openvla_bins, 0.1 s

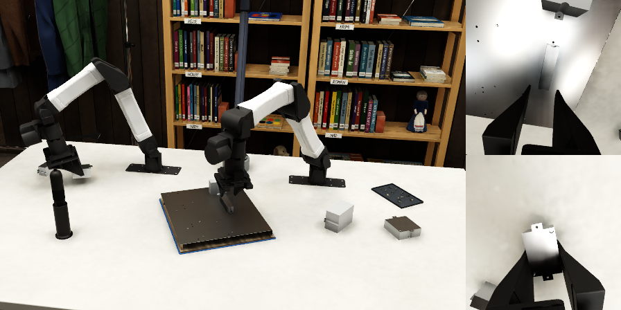R -527 54 1734, 18 88 44, 35 36 -86, 40. L -14 114 1511, -5 91 41, 96 -7 28, 39. Camera 791, 2 -92 -40

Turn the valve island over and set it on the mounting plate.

127 135 115 120 118 134 102 127 123 125 132 126 138 164
